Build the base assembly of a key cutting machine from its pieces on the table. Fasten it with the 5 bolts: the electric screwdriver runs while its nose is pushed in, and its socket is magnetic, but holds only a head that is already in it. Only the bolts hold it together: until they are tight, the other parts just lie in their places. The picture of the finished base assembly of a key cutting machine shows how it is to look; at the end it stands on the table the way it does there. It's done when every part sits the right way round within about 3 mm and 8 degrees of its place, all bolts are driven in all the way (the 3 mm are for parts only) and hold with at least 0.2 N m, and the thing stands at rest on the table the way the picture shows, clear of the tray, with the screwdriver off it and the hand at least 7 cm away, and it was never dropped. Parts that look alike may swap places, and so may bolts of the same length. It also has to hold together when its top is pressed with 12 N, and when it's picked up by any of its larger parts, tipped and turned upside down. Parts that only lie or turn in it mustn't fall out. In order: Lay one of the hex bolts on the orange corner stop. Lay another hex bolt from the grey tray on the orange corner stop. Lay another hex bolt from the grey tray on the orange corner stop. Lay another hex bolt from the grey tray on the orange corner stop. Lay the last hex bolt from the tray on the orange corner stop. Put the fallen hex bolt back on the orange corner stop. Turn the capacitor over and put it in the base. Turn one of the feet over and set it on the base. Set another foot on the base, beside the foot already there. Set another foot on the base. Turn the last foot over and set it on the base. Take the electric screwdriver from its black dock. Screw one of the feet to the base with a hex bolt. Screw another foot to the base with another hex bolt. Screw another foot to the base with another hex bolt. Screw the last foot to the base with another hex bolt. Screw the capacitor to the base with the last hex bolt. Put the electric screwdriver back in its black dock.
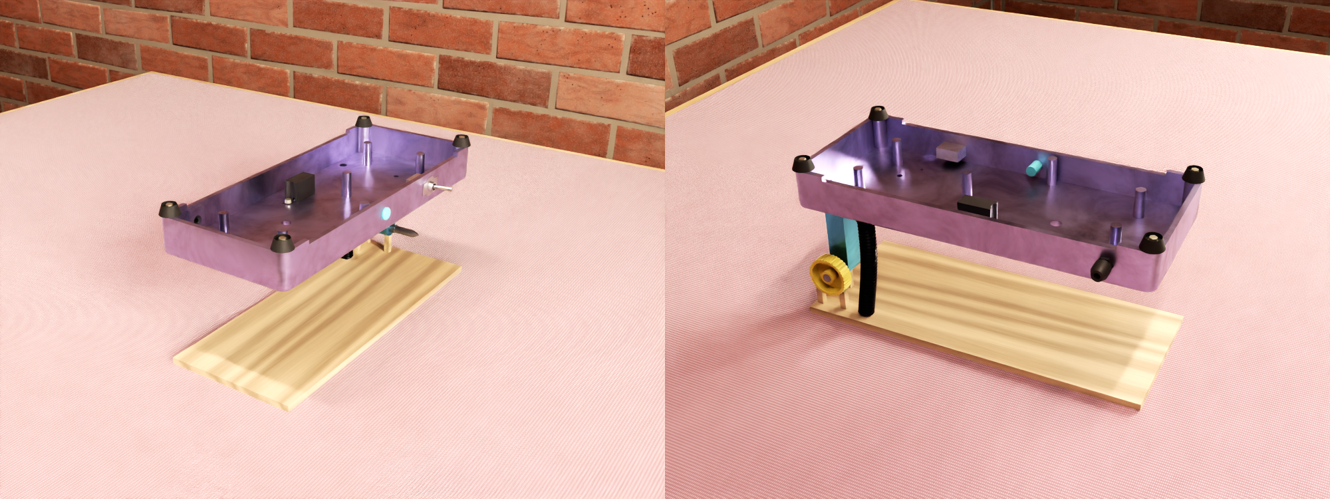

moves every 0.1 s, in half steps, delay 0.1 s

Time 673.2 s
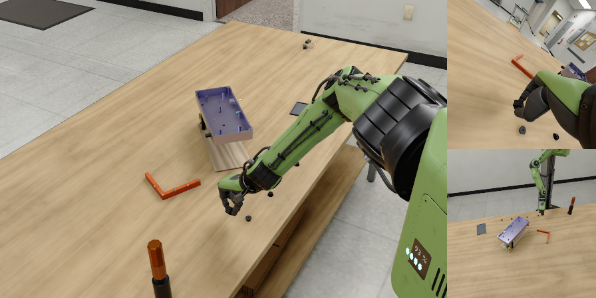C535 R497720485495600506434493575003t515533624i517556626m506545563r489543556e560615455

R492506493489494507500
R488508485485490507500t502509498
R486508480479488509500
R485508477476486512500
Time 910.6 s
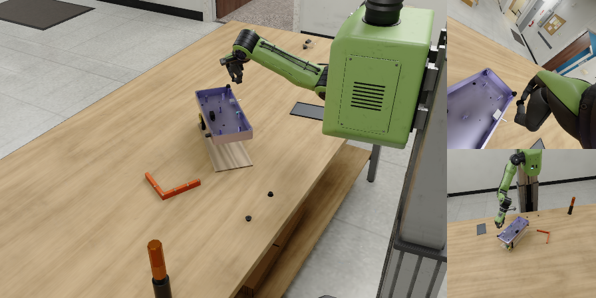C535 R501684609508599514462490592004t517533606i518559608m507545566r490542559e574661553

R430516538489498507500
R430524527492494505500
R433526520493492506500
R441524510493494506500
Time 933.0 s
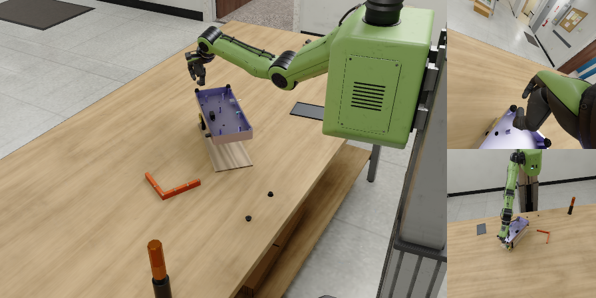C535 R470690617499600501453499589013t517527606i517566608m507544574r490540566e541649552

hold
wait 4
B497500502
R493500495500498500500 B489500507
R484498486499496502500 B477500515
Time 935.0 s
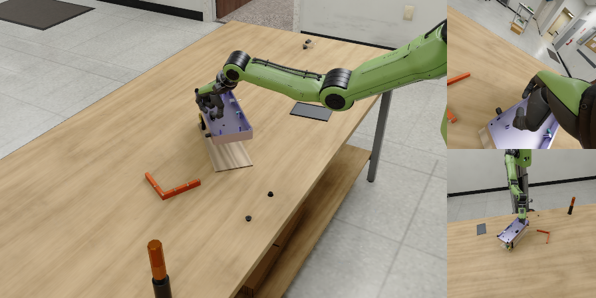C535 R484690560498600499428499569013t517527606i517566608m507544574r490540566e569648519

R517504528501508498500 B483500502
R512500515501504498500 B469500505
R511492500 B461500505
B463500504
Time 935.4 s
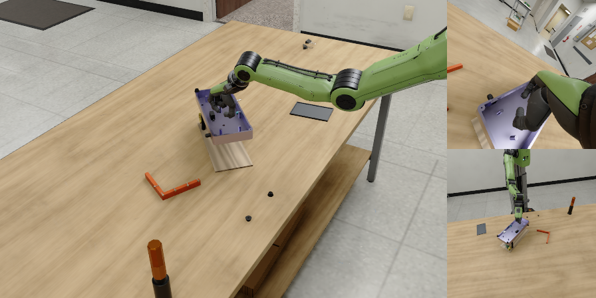C535 R495691562500600500430500572013t517527606i517566608m507544574r490540566e579648520

R503498499 B475500504
R494508504
R491510507
R495506507500502500500
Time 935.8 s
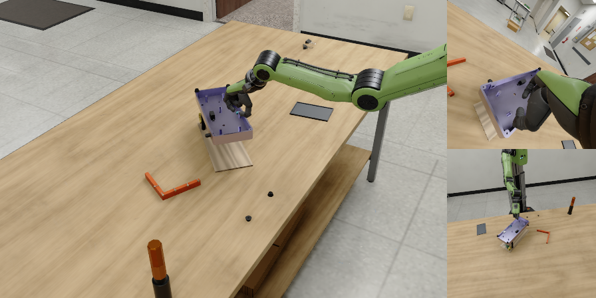C535 R504690560499600500430499571013t517527606i517566608m507544574r490540566e590648518

R505498504500502500500
hold
hold
hold
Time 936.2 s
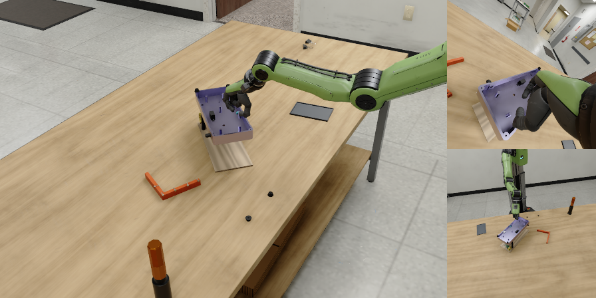C535 R504690561499600500430499572013t517527606i517566608m507544574r490540566e590648519

hold
hold
R503498499
hold
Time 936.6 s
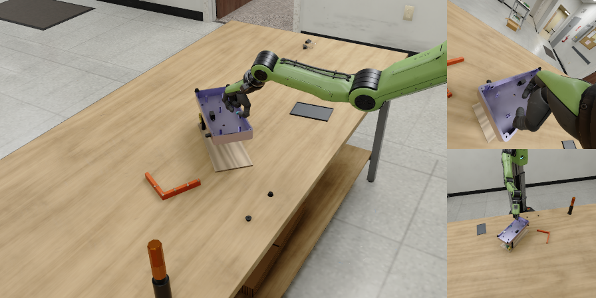C535 R504690561499600500430499572013t517527606i517566608m507544574r490540566e590648519

hold
hold
hold
R502498488500498500500
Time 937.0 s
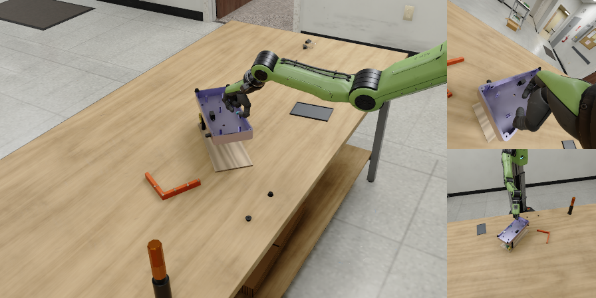C535 R504690561499600500430499572013t517527606i517566608m507544574r490540566e590648519

R505496474503494499500
R512496462503492499500
R516494451503490499500
R523498438503486497500
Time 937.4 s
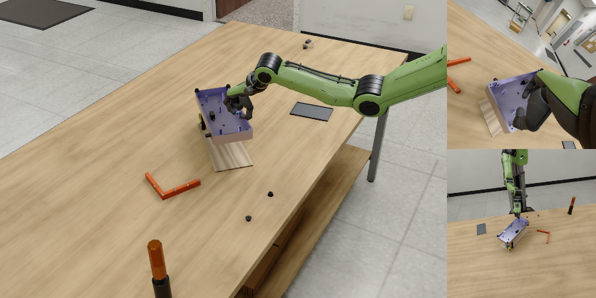C535 R506689555500600502427499569013t517527606i517566608m507544574r490540566e592652517

R532508431503484497500
R535528428501484498500
R534548432501484498500
R531562441500484500500
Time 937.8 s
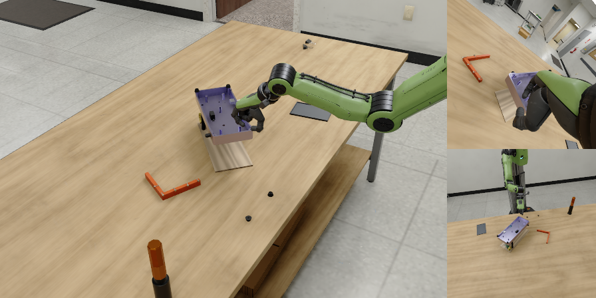C535 R513693540501600504419498559013t517527606i517566608m507544574r490540566e601661513

R527568450498486499500
R528570455498488499500
R529572455498488499500
R532568459497490501500
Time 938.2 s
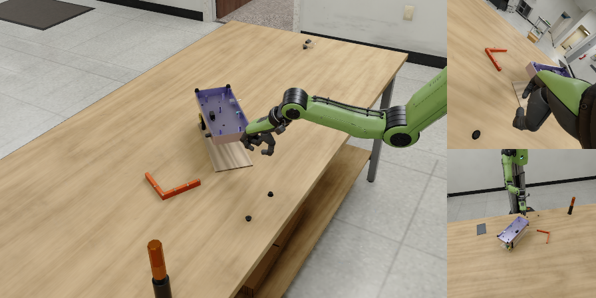C535 R520708530500600503414499550013t517527606i517566608m507544574r490540566e610670507

R531562462497490501500
R526552469497492501500
R525544473497494501500
R521536478498494499500
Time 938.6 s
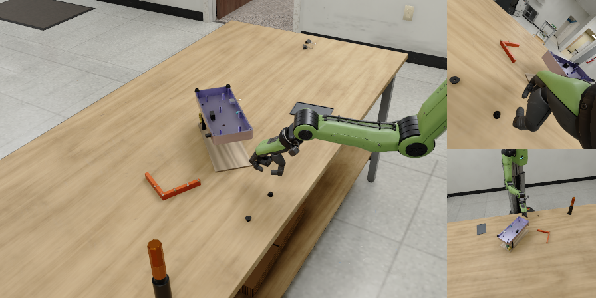C535 R526721522500600502410499545013t517527606i517566608m507544574r490540566e619675502

R515526482
R509516488499498502500
hold
R501500498500500500500
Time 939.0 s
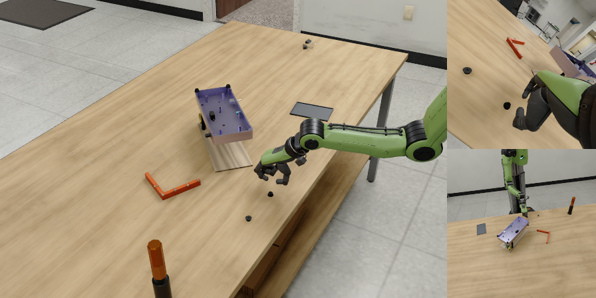C535 R529726519499600501409499542013t517527606i517566608m507544574r490540566e624677500

R500500500
hold
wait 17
R499504497
R498506495500498500500
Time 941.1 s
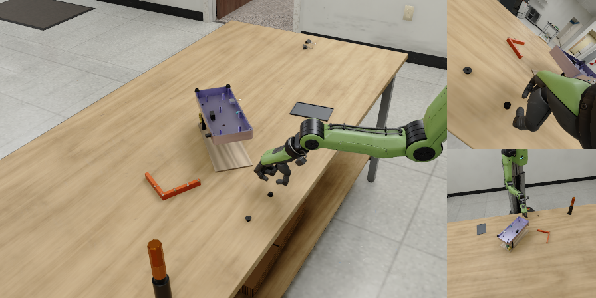C535 R529726519499600501409499542013t517527606i517566608m507544574r490540566e624677500

R496508494
R496510492500498500500
R498510493500498500500
R498508493500498500500
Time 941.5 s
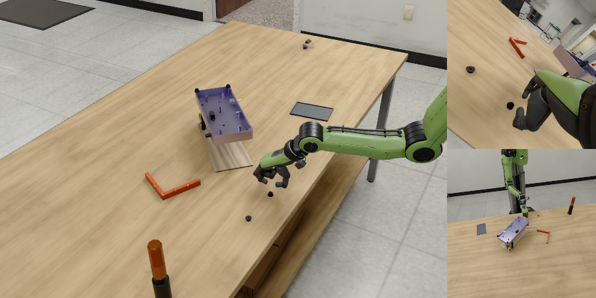C535 R528728518499600500409499541013t517527606i517566608m507544574r490540566e623677499

R498508493
R498508495500498500500
R496510494500498500500
R496510492
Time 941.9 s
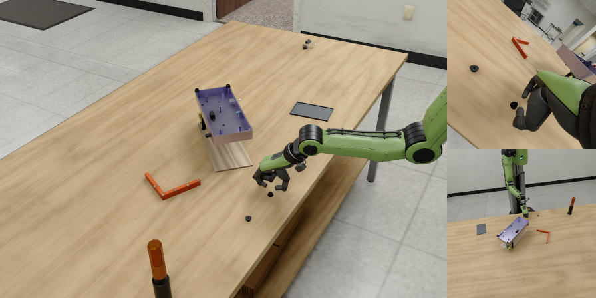C535 R528730517499600500408499539013t517527606i517566608m507544574r490540566e623677498

R496508492500498500500
R498508493500498500500
R498508495
R499506497
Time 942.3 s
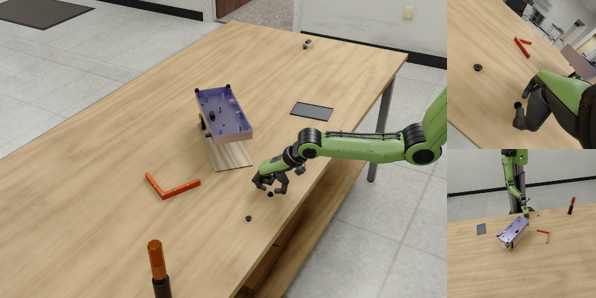C535 R527732515499600500407500538013t517527606i517566608m507544574r490540566e622677497

R500504500
R500506500
R500506500
R500506500
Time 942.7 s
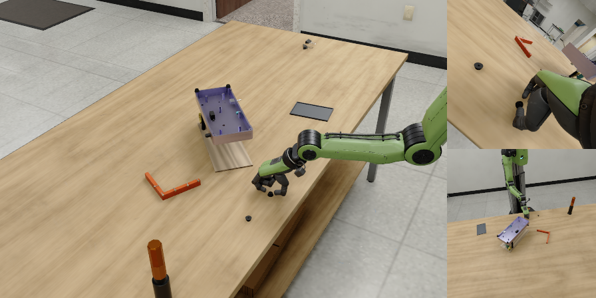C535 R527733515499600500407500538013t517527606i517566608m507544574r490540566e622677497

hold
R500504500
R500502500500498500500
R500502500
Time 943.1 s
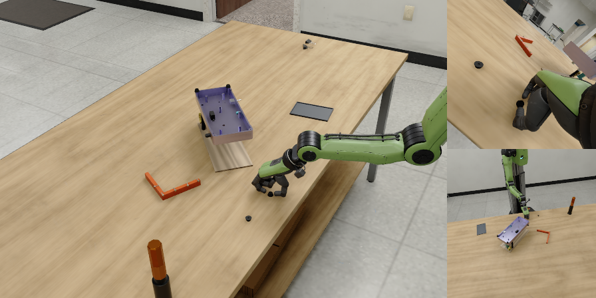C535 R527734515499600500407500538013t517527606i517566608m507544574r490540566e622677497

R500502500500500500500
R500504500
hold
R500504500i500501500
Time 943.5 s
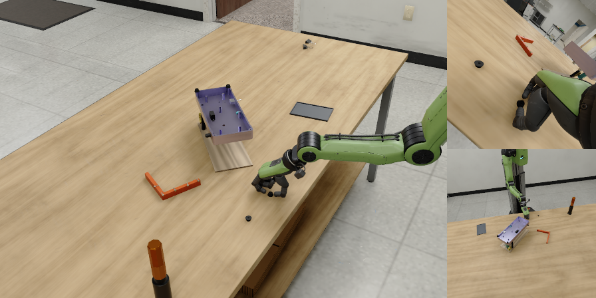C535 R527735515499600500407499537013t517527606i517566608m507544574r490540566e622677497

R500506500
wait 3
Ri500502501
hold
Rt500501501
Ri499502502
hold
R500506500i499502502
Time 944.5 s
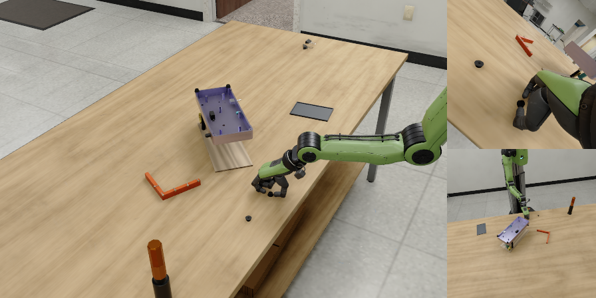C535 R527735515499600500407499537012t517528607i517566607m507544574r490540566e621677496

hold
R500504500
hold
hold
hold
Rt500499500i499503502
Rt500499499
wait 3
Rt500504501i500496501
Ri500495500
Rt500504500
Rt500503500i500495500
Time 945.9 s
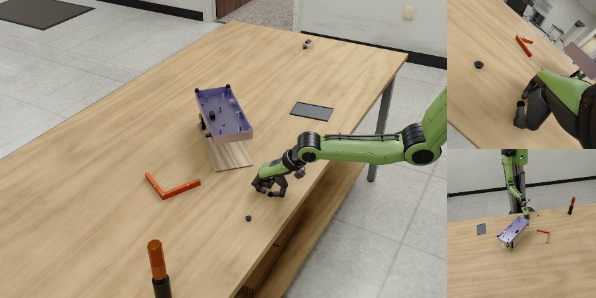C535 R527735515499600500407499537009t517530607i518564608m507544574r490540566e621677496

Ri500495501
Rt500502500
Rt500499499i500499499
R504506500t501502498i501498498m500500498r500501498
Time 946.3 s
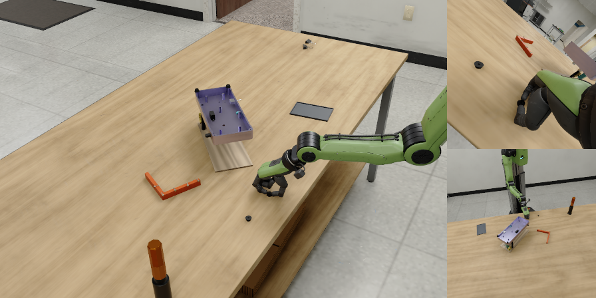C535 R527735515499600500407499537005t517532607i518560608m507544574r490540566e621677496

Rm500500497r500500497
Ri501497499m500500497r500500497
Ri500496499m500500497r500500497
Rm500500497r500500497
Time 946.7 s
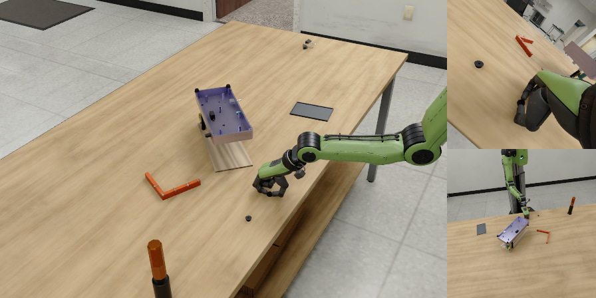C535 R527735515499600500407499537005t518532606i519560607m507544571r490540563e621677496

Rm500500497r500501497
hold
hold
hold
